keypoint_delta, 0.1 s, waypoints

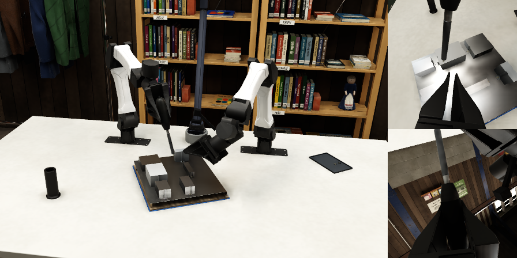R -90 531 1315, 34 13 -93, 94 -16 32, 32. L -14 644 1303, -77 63 4, 23 22 95, 10. Camera 791, 1 40 92, 100 -2 0

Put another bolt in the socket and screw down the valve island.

R499496458511534511493546507 L510496499499500500499499500
